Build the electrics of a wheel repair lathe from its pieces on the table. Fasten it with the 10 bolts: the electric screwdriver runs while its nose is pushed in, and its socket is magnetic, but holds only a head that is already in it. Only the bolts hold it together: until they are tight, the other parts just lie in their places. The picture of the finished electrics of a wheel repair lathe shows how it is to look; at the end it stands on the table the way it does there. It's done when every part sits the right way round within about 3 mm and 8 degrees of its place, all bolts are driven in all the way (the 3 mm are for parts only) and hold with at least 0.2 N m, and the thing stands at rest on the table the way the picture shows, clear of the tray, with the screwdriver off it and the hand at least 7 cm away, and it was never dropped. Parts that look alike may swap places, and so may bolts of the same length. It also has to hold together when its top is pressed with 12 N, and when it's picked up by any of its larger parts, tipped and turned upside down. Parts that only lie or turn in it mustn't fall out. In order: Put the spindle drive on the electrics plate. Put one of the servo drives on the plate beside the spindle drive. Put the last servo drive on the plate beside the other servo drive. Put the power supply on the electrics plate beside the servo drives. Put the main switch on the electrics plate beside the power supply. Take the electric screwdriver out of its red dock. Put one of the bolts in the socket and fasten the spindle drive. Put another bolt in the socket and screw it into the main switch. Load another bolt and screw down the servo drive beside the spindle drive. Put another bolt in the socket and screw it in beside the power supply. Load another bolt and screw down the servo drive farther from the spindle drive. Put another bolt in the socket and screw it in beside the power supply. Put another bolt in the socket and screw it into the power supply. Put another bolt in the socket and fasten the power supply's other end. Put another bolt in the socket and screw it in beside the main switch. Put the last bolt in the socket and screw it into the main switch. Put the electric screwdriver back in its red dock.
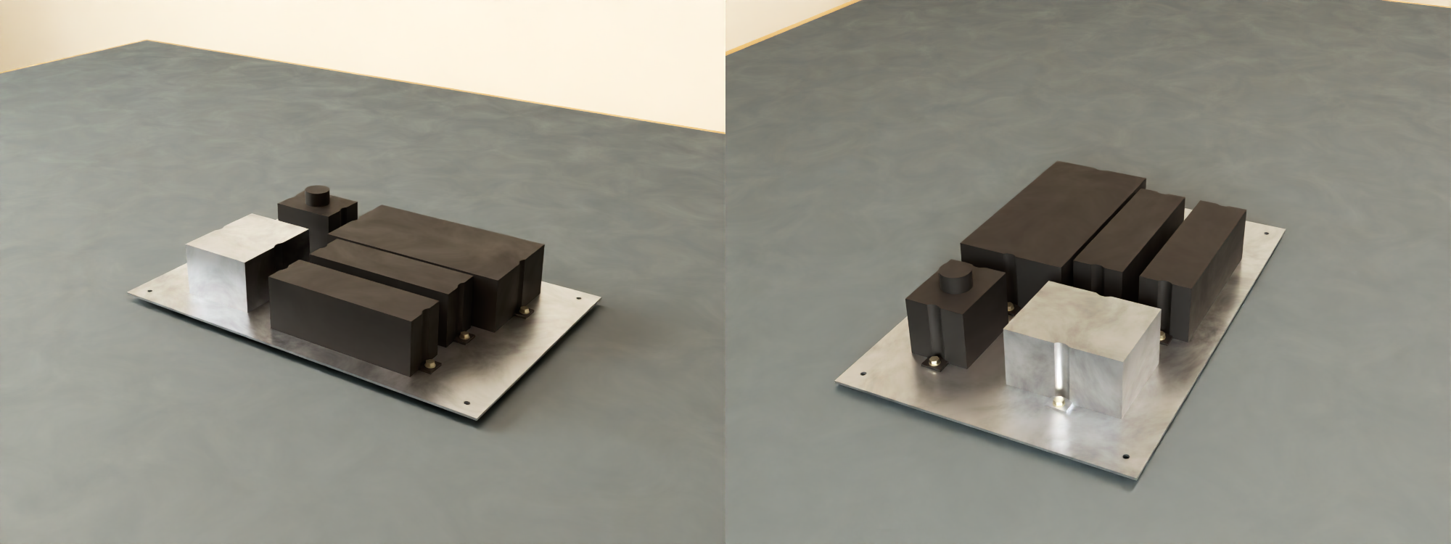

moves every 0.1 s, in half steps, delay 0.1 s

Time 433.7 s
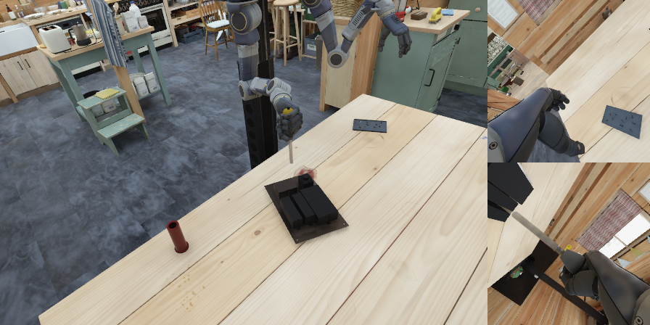C538 R514623436445507417583508445000t535565602i520538574m505534571r491529566l480530567e492640560 L644619566500600500448500585077t515505624i519400625m505427619r487420620l473412609e601633609

Rl498508478 Lt500507499m501529460r503540448l507552461
Rm500509486 Lr502516460l504529455
Ll500506467
Rt499505496 Lm501501494r500500495
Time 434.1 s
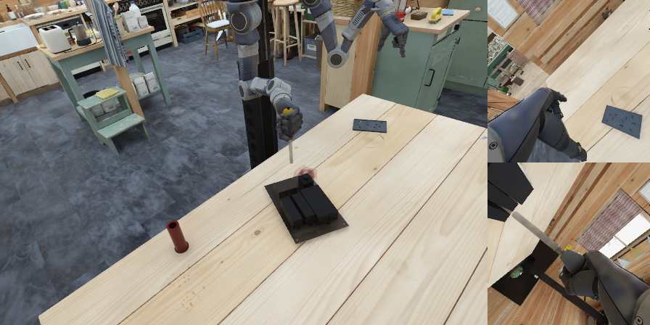C538 R514623436445507417583508445000t535565602i520538574m505534571r491529566l480530567e492640560 L644619566500600500448500585072t515512623i515395624m506456579r490460568l479462565e601633609

Lr500500498l500499496
Lm500500496l501500498
Rr497513491 Ll501499499
Rt498505497
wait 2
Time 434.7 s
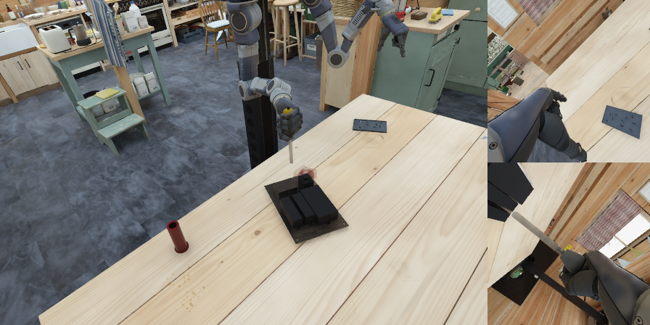C538 R514623436445507417583508445000t535566601i520538574m505534571r491529566l480530567e492640560 L644619566500600500448500585072t515512623i515395624m506456574r490460566l479461560e601633609

Rm501509486
hold
Rr498514492
hold
Rm500509486
hold
hold
Rt499505498
hold
hold
Ri499505479
Rt498505496
Rm499509486
hold
hold
hold
Rm500509486
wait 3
Rt498504497i500505479
hold
hold
L499512497t501487502i500513502
L503534488500502500500t501484500i500517499
L505558482500506500500t500486498i499515496
L506574476500506500500t500491493i500512487
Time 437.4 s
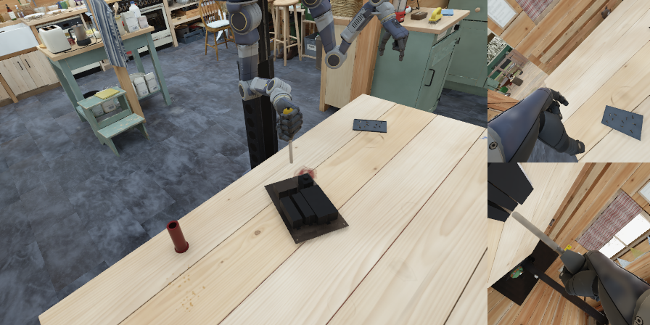C538 R514623436445507417583508445000t535566601i520538574m505534571r491529566l480530567e492640560 L645626563500600500449500586048t515497624i515412623m506456574r490460566l479461560e596635611

L508580474498506499500t500489486i501511484
Rt499504497 L509582472498506499500t501490485i502510488
L508582469498506499500t501489489i501510495
L510582471498506499500t501488495i501510499
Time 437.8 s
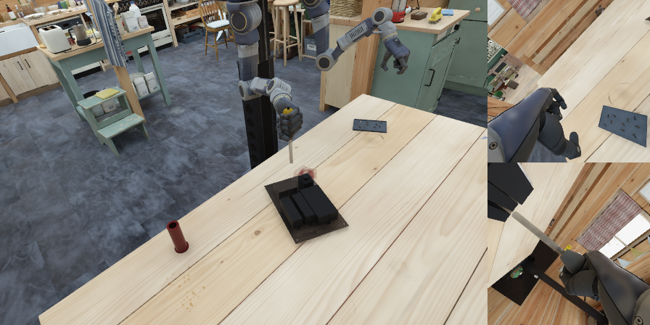C538 R514623436445507417583508445000t535566601i520538574m505534571r491529566l480530567e492640560 L647642557500600500453500588030t516485609i517424608m506456574r490460566l479461560e589638615

L510582471498506499500i501512500
L509582472501508498500t501490500i501510500
Rl497508478 L509584472501508498500t501494500i501505500
Rt498503498 L510584471498506499500t501495500i501504500
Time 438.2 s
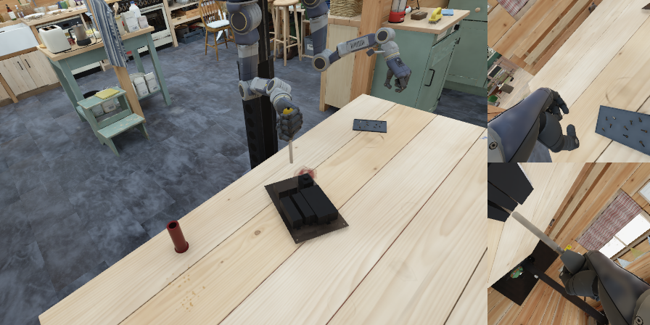C538 R514623436445507417583508445000t535566601i520538574m505534571r491529566l480530567e492640560 L650663550500600501458499591010t517471607i518438608m506456574r490460566l479461560e585639617

L509578472498504499500t500497500i500501500
L509564479498504499500t500500498i501508497m500500499r500500498l500500499
Rl498508478 L507548486498504499500t500491495i502514493m500500497r500500497l500500497
L503534488t501485492i503517490r500500497
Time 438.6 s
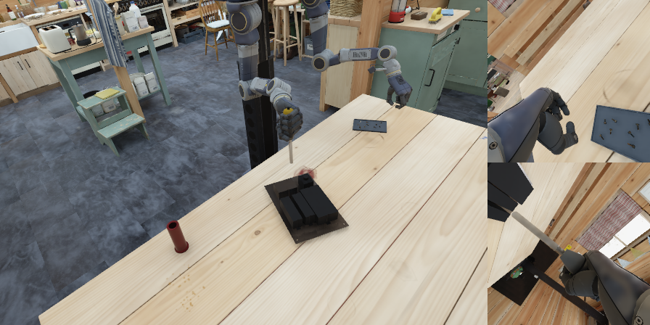C538 R514623436445507417583508445000t535565601i520538573m505534571r491529566l479530567e492640560 L652677545500600500461500592002t518468605i519445605m506456572r490460565l479461558e585639617

L501524491498502499500t502488495i502509495m500500497r500500497l501500497
Rt499504499m501509486 L502516494t500504503i498490505m500500502r500500502l500500502
L502510497t500505504r500500502l500500502
L501506498
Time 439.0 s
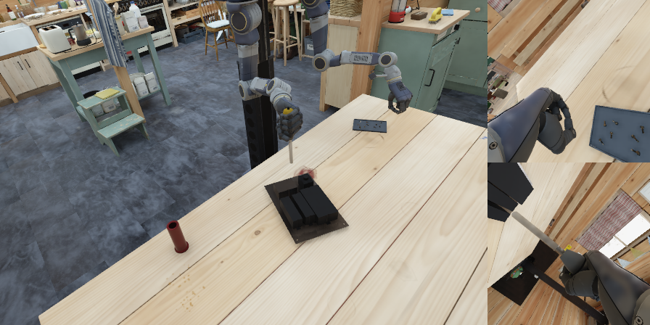C538 R514623436445507417583508445000t535565602i520538573m506534571r491529566l480530567e492640560 L652682543500600500462500593000t518464605i519443606m506457572r490460565l479461558e586639616

Rl498508478 L500502500m500500502r500500501l500500501
Ri499505479
Rt499504497m500509487
Rt499504496
hold
Rt498504497
hold
Rm499509487
hold
hold
Rl499508478
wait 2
Rt499504498i500505479
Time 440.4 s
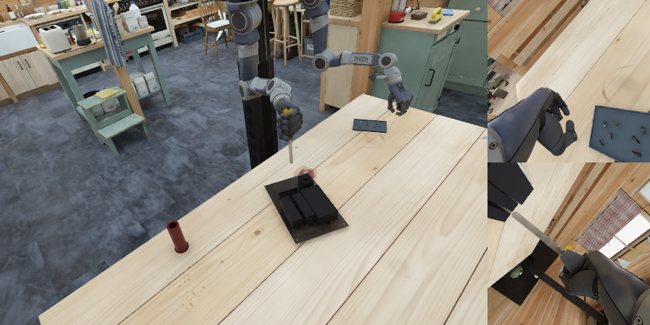C538 R514623436445507417583508445000t535566601i520537573m505534571r491529566l480530567e492640560 L652682543500600500462500593003t518466606i518440608m506457574r490460566l478461559e586639616

Rm500509487l498508478
hold
Rr497514493
hold
hold
hold
Rr498514492
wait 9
Rt498505497
Rm501509487
hold
hold
hold
hold
Rm500509487
hold
hold
hold
hold
Ri499505479
Rm499509487
Rt499504496
hold
hold
hold
Rt499504498
Rr498513491
Rt498503499i500505479
hold
Rm500510487
hold
hold
Rt499504498
hold
hold
hold
hold
Rr498514492
hold
hold
hold
Rr497514492
hold
hold
hold
Rm501509487
hold
hold
hold
Rr498514492
Rm500509487
hold
hold
hold
hold
Rt498505497
Rm499509487
hold
Ri499505479
hold
hold
hold
hold
hold
hold
hold
Ri500505479m500509487
hold
hold
Rt498504496
hold
hold
hold
Rt499504498
hold
Rt499503499
L489500502500494500500
L473502504500484500500
L458504506500474500500
L446504505500466500500
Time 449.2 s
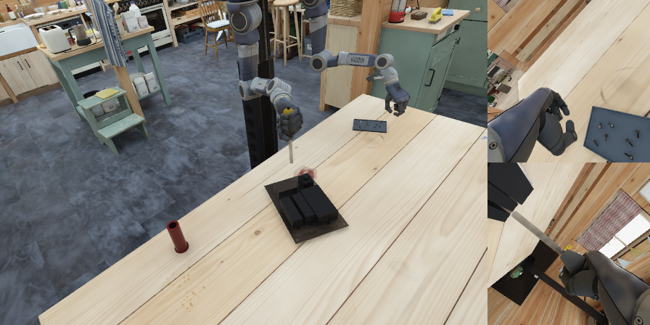C538 R514623436445507417583508445000t535565601i520537573m505534571r491529566l480530567e492640560 L647683543500600500452500588003t518466606i518440608m506457574r490460566l478461559e581640619

Rm501509487 L443504506500464500500
L445504507500464500500
L445504507500462500500
L443506506500462500500
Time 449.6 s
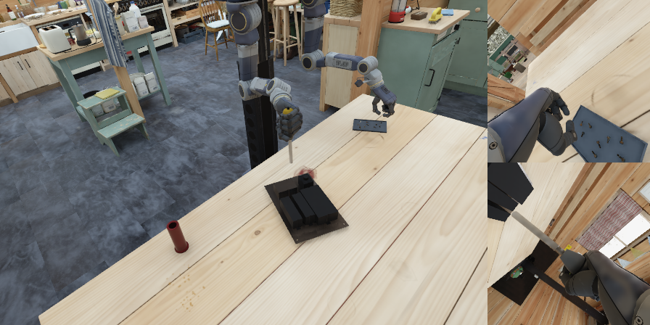C538 R514623436445507417583508445000t535565601i520537573m506534571r491529566l480530567e492640560 L637684544500600500432500574003t518466606i518440608m506457574r490460566l478461559e574640625

L442508508500462500500
Rm500509487 L444506509500462500500
L451504506500466500500
L458504506500472500500
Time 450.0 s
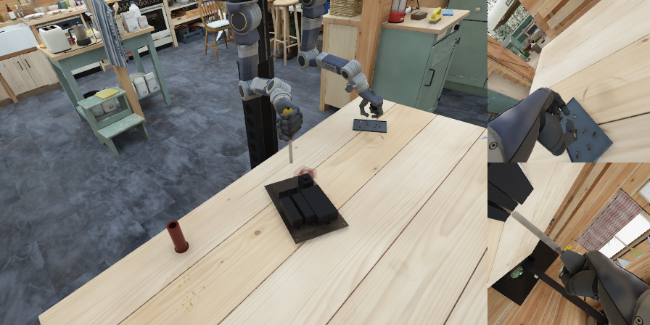C538 R514623436445507417583508445000t535565601i520537573m506534571r491529566l480530567e492640560 L623685545501600500413501549003t518466606i518440608m506457574r490460566l478461559e569640631

L468502505500478500500
Rt498504499 L476502504500484500500
Rm499509487 L482502502500488500500
L487500501500492500500
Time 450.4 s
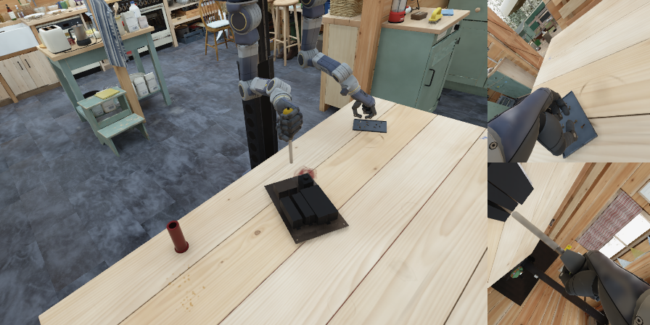C538 R514623436445507417583508445000t535565603i520537573m506534571r491529566l480530567e492640560 L618686546501600500407501537003t518466606i518440608m506457574r490460566l478461559e570640632

L492498502502496501500
Rt498505497 L494500501
L496500502499498502500
Rt498505496
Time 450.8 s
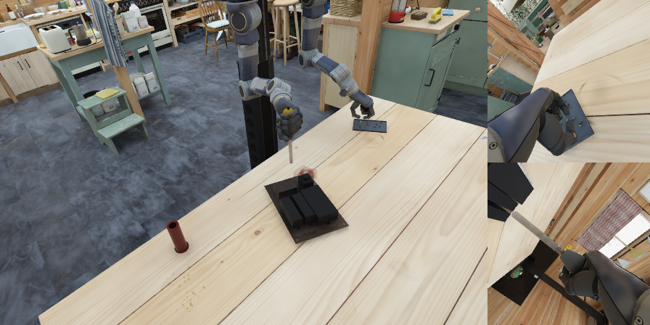C538 R514623436445507417583508445000t535565603i520537573m505534571r491529566l480530567e492640560 L616686546500600500406500535003t518466606i518440608m506457574r490460566l478461559e570640631

L498498503500500500500
hold
hold
Rm500509487
hold
Rt499504497
hold
hold
hold
hold
hold
hold
Rr497514492
Rt498504498
hold
hold
hold
hold
Rr498514492
hold
hold
hold
hold
Rm501509487
hold
hold
hold
Rm500509487
Ri499505479
hold
hold
hold
hold
hold
Rm499509487
Rt499503498i500505479
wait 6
Rt498504498m500509487
hold
hold
L501500503
L502510501500498500500
L502524501500494500500
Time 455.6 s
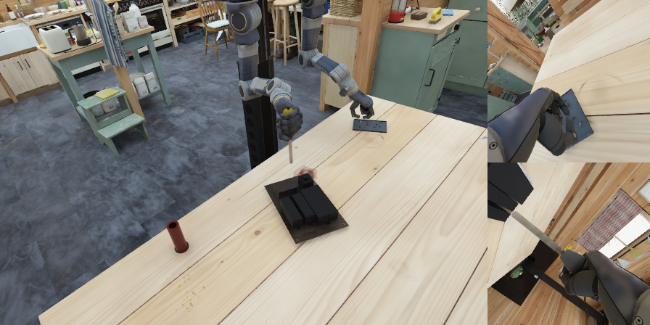C538 R514623436445507417583508445000t535565602i520537573m505534571r491529566l480530567e492640560 L616686546500600501406500535003t518466606i518440608m506457574r490460566l478461559e570640631

L500532500498492499500
L499538502498490499500
L499538502500490500500
L499536502500490500500
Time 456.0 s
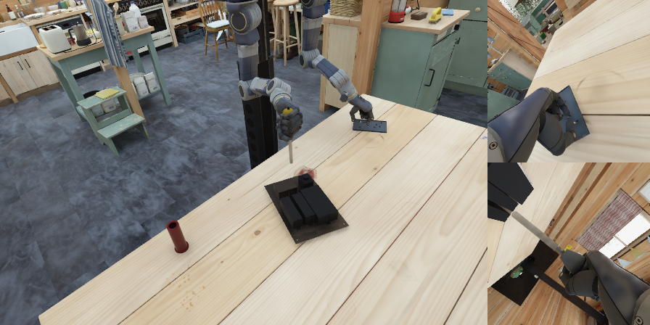C538 R514623436445507417583508445000t535565602i520537573m505534571r491529566l480530567e492640560 L616694546501600500404501528003t518466606i518440608m506457574r490460566l478461559e571640630

L499528502
L499516502
L499508502
L499506502
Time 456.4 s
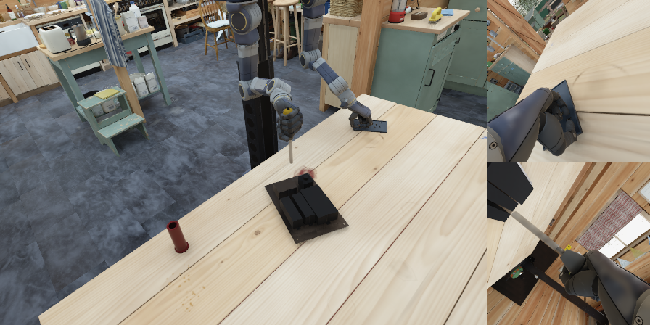C538 R514623436445507417583508445000t535565602i520537573m505534571r491529566l480530567e492640560 L616699545501600500403501525003t518466606i518440608m506457574r490460566l478461559e572640629

hold
Rt499505497
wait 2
Rm501509487 Li500499501
hold
Lt499500500
hold
Rm500509487 Lt500495500i500504501
L501504503
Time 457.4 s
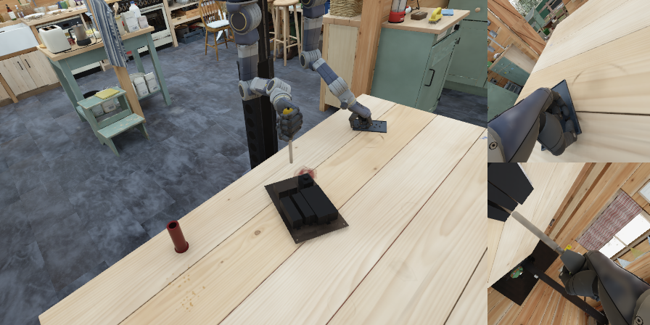C538 R514623436445507417583508445000t536565602i520537573m506534571r491529566l480530567e492640560 L616700545501600500403501525003t517466606i518440607m506457574r490460566l478461559e572640629

Li500505500
Li501505500
Rt498504497 L497500505i501505500
L497502505t500499500
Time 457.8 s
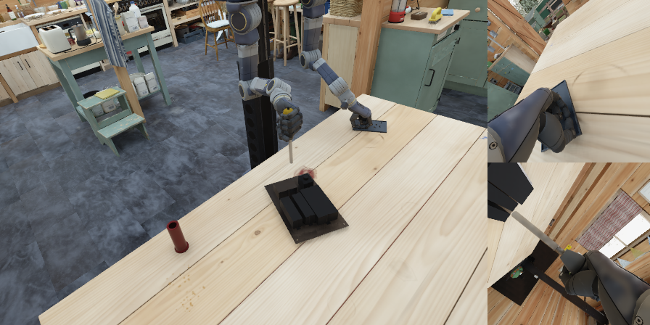C538 R514623436445507417583508445000t536565602i520537573m506534571r491529566l480530567e492640560 L617700545501600500403501525000t518461606i519446607m506457574r490460566l478461559e572640629

Rm499509487 L498510503t500497500
Lt500500499
L498506503t500498498i500502499m500500499r500499499l500500499
Li500503499m500500497r500500497l501500497
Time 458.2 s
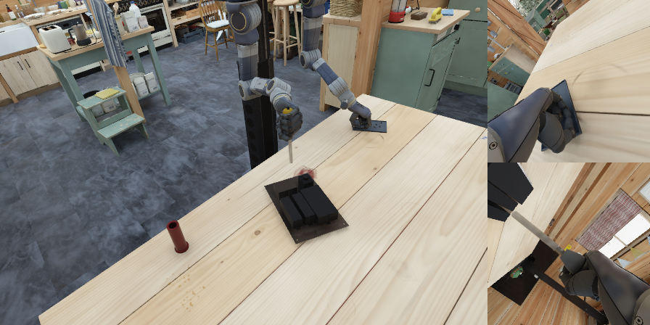C538 R513623436445507417583508445000t535566601i520537573m505534571r491529566l480530567e492640560 L616700545501600500403501525000t518461606i519448607m506457574r490460566l478461559e572640629

L498504503
Lm500500497r500500497
Lm500500497r500500497l500500498
Rt498504498 Lm500500497l500500498
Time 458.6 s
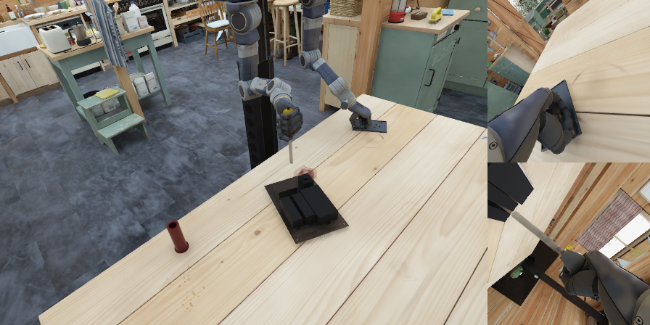C538 R514623436445507417583508445000t535566601i520537573m505534571r491529566l480530567e492640560 L617700545501600500403501525000t518461605i519448607m506457570r490460562l479461556e572640629

Rm500509487 L498504503m500500497r500499497l500499498
Lm500500497l500499498
hold
Lm500499498r499499499l500499499
Lt500497499
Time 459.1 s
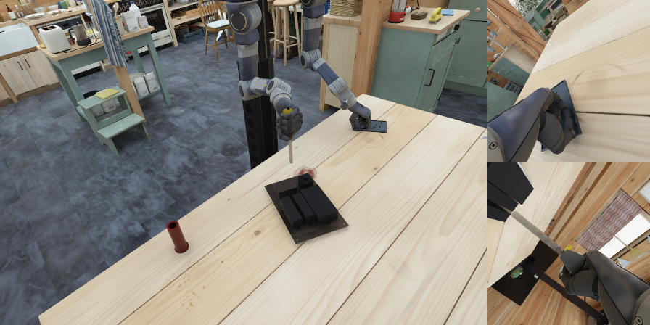C538 R514623436445507417583508445000t535565602i520537573m505534571r491529566l480530567e492640560 L616700545501600500403501525000t518461605i519448607m506456566r490459559l479459553e572640629

Lt501492496i501507496m500499500
Lt502486492i503512492
L498506503t503483490i504515489m500500499r500499499l500500499
Lt502483490m500500498r500499498
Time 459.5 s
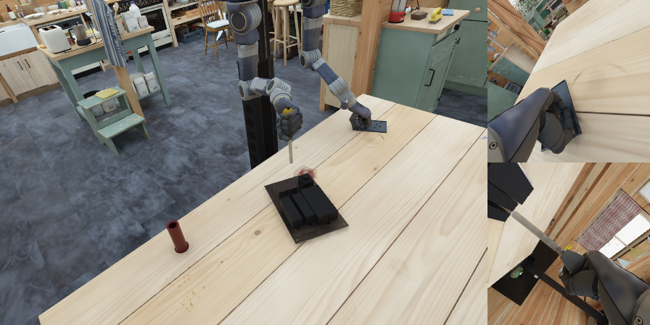C538 R514623436445507417583508445000t535565602i520537573m505534571r491529566l480530567e492640560 L616700545501600500403501525000t518461605i519448607m506455565r490458558l478459553e572640629

hold
L498504503l500499499
Lm500500499r500499499
hold
hold
hold
hold
Rr498514492
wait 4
Rm501509487 L499500504501498503500
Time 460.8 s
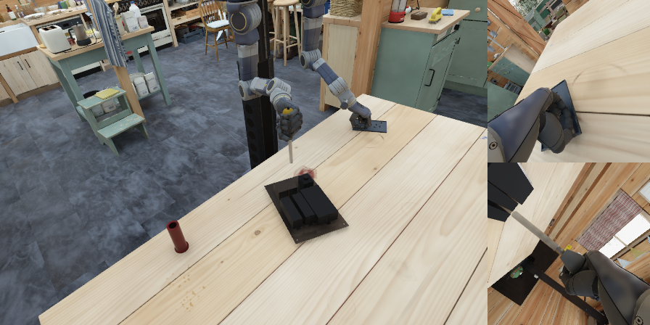C538 R514623436445507417583508445000t535565602i520537573m505534571r491529566l480530567e492640560 L616700545501600500403501525000t518460606i519448607m506455563r490457556l478458551e572640629

L498494503i504516488
L498486503502500501500
Rt499504498 L498476503
Rm500509487 L499468504
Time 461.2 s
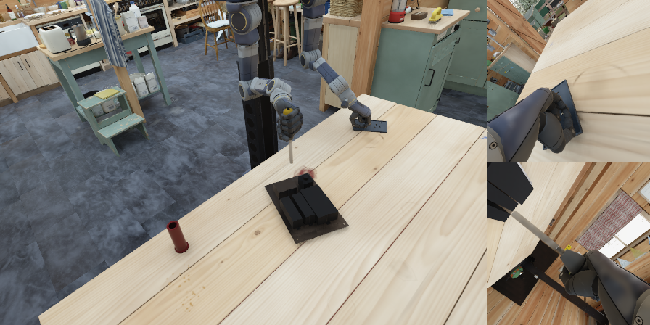C538 R514623436445507417583508445000t535565602i520537573m506534571r491529566l480530567e492640560 L616698546500600501403500525000t518460606i519448607m506455563r490457556l478458551e572640629

L501476503
hold
hold
hold
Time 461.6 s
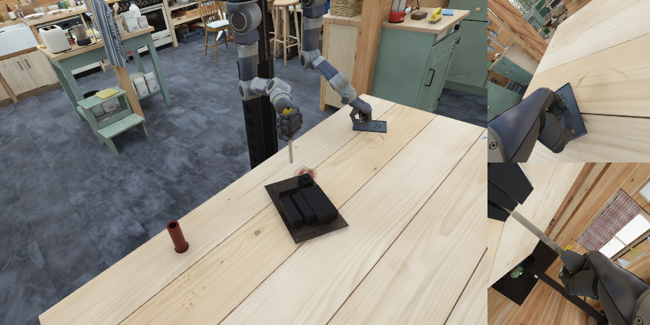C538 R514623436445507417583508445000t536565602i520537573m506534571r491529566l480530567e492640560 L616694546500600501403500525000t518460606i519448607m506455563r490457556l478458551e572640629

hold
Rt498504497m499509487
hold
hold
hold
hold
Lt502484490
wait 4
Rm500509487
hold
Rr497514492 L499486502
L500466500
L504454486499506497500
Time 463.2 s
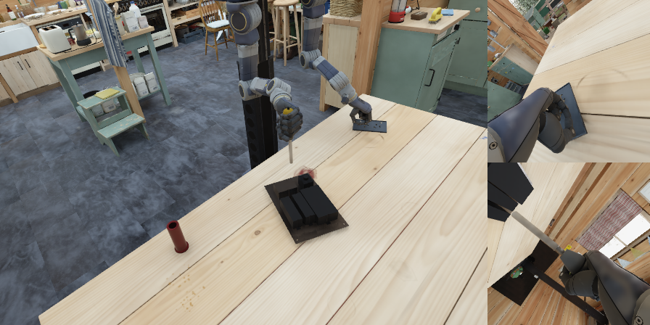C538 R514623436445507417583508445000t535565602i520537573m505534571r491529566l480530567e492640560 L616692546500600501403500525000t518460606i519448607m506455563r490457556l478458551e572640629

L510452463499516494500
L514456445499526490500
L519460434499532487500
L520464429497534486500
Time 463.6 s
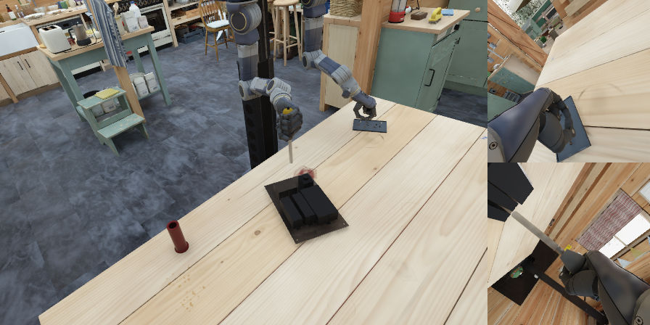C538 R514623436445507417583508445000t535565602i520537573m505534571r491529566l480530567e492640560 L619682536506600500408505538000t518460606i519448607m506455563r490457556l478458551e576640623

Rr498514492 L521464428497534486500
L520462425497534486500
L518458426499534487500
L517460427499534487500
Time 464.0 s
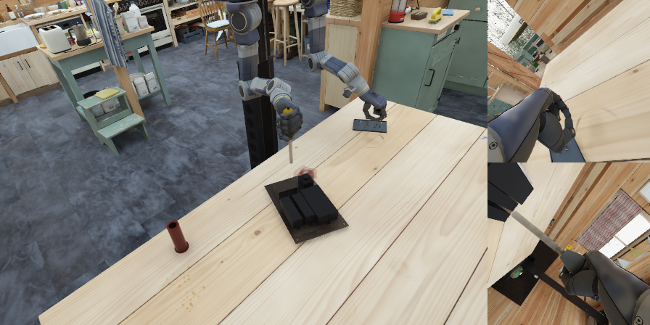C538 R514623436445507417583508445000t535565602i520537573m505534571r491529566l480530567e492640560 L624674519515599496422514561000t518460606i519448608m506455563r490457556l478458551e582639613

L518462426497534486500i504517487
L519462424497536486500
L521460423496536488500
L523460424496534488500
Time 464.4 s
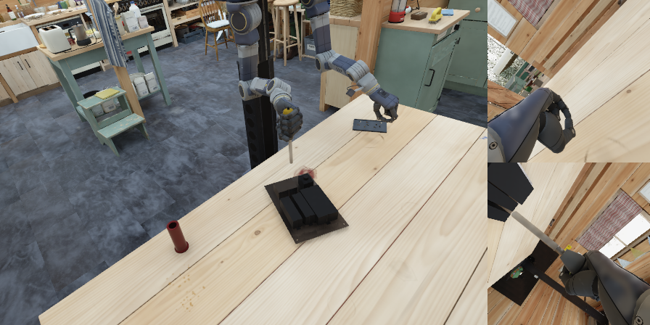C538 R514623436445507417583508445000t535565602i520537573m505534571r491529566l480530567e492640560 L628666502524597491443522579000t518460606i519448608m506455563r490457556l478458551e590635603

L525460425497534486500
R510498507501496498500 L524460430497534486500
R527500513505488496500 L521464435496534488500
R551502521509480494500 L513470444496534488500
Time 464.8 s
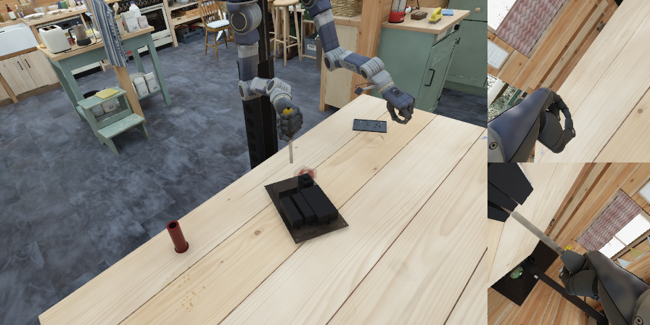C538 R515624436447507416585508447000t535565602i520537573m505534571r491529566l480530567e491640560 L634658485530594482467527590000t518460606i519448608m506455563r490457556l478458551e598629593

R568502528513472492500 L508474455497534486500
R577502531514466490500 L503480466497536486500
R578506534514466490500 L495486478497536486500
R578506534515466491500 L492494490497534486500
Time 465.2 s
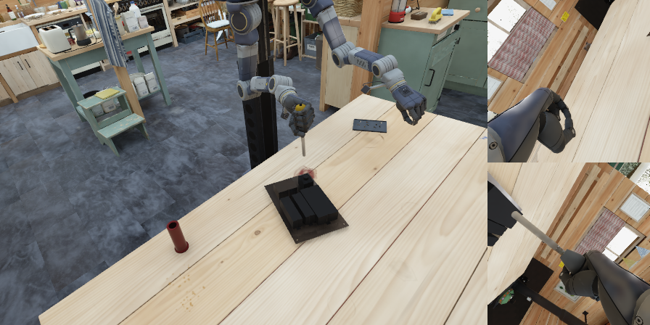C538 R531625441467518407594506468000t535565602i520537573m505534571r491529566l480530567e490640560 L635653475534590473495530595000t518460606i519448608m506455563r490457556l478458551e605624589

R580504531517466489500 L488500500497532483500
R581502529515466488500 L487504506494530480500
R578504530514466490500 L483508511494530480500
R577504529515466491500t498503498 L479512517494530480500
